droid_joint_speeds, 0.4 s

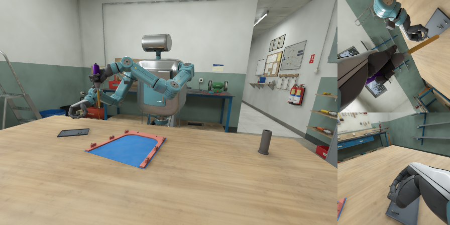R joints 31 17 -14 98 11 -58 76, 647 -199 91, 46 59 -66, 76 -64 -4, 0, tips 18 40 106, 19 52 108, 7 45 63. L joints 74 4 -53 89 32 -55 -58, 640 -104 308, 94 -10 -34, 14 99 10, 0, tips 66 -96 79, 21 -30 75, 5 -27 62. Torso joints 250. Base. Camera 1187 598 353, -89 -40 -24, -42 91 4

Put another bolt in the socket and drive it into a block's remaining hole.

[-0.37, -0.05, 0.10, 0.12, 0.29, 0.75, 0.01, 1.00, 0.000, 0.000, 0.000, 0.000, 0.000, 0.000, 0.000, 0.000, 0.000, 0.07, -0.05, 0.01, -0.13, 0.41, 0.19, -0.28, 1.00, 0.000, 0.000, 0.000, 0.000, 0.000, 0.000, 0.000, 0.000, 0.000, 0.000, 0.000, 0.000, 0.000]
